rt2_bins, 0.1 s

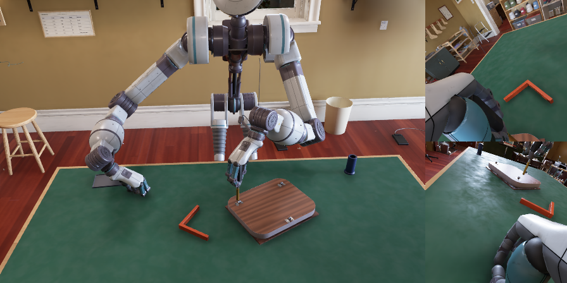R 562 -476 758, -22 6 -97, 35 94 -2, 0, tips 24 47 133, 27 70 135, 9 54 93. L 707 -42 937, 3 -3 -100, -77 64 -4, 22, tips 26 -39 153, 34 -82 154, 8 -80 154. Base. Camera 1793 -144 1795, -85 0 -53, 2 100 -3

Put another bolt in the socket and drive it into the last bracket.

0 128 128 128 128 128 128 255 128 129 128 128 128 128 128 128 128 128 128 128 128 128 128 240 128 128 128 128 128 128 128 128 128 128 128 128
